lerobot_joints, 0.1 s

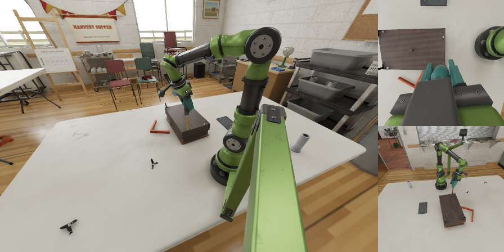R joints 8 -5 1 114 -50 97 88, 260 -108 251, -19 -32 -93, -87 50 1, 39. Camera 16 421 561, 33 -73 -60, -91 -41 0
{"j1.pos": 8.3, "j2.pos": -4.7, "j3.pos": 1.2, "j4.pos": 113.6, "j5.pos": -49.8, "j6.pos": 97.1, "j7.pos": 87.9, "grip.pos": 41}

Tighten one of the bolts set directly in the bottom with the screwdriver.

{"j1.pos": 8.3, "j2.pos": -4.7, "j3.pos": 1.2, "j4.pos": 114.1, "j5.pos": -49.7, "j6.pos": 96.3, "j7.pos": 88.6, "grip.pos": 30}
